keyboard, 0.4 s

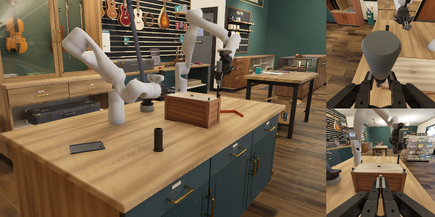R 44 227 1324, 57 10 82, 82 0 -57, 3. L 332 175 1511, -40 64 -65, -85 0 52, 30. Camera 464, 0 24 97, 100 -1 0

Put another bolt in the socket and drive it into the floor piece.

L> d1 r3 s1 x30
